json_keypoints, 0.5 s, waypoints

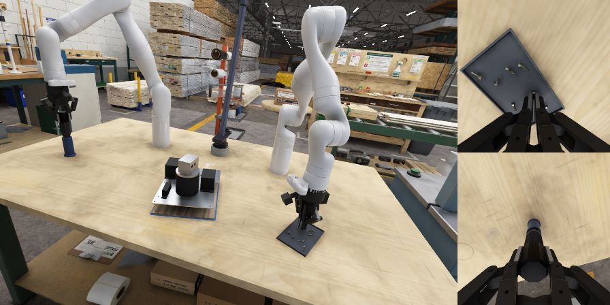R 378 -612 186, 0 0 -100, 94 -34 0, 34. L 460 441 28, 0 0 -100, -86 -50 0, 2. Camera 1110 328 501, -89 -22 -39, -28 95 10
{"right": {"points": [378.9, -612.6, 305.9, 353.1, -603.3, 186.0, 403.8, -621.6, 185.8]}, "left": {"points": [459.7, 441.2, 148.1, 450.4, 435.6, 28.0, 469.4, 446.6, 28.1]}}

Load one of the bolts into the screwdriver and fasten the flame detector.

{"right": {"points": [379.2, -612.2, 323.1, 357.9, -604.5, 203.2, 399.4, -619.5, 203.0]}, "left": {"points": [460.1, 441.0, 158.8, 451.5, 435.3, 38.8, 468.9, 445.3, 38.8]}}
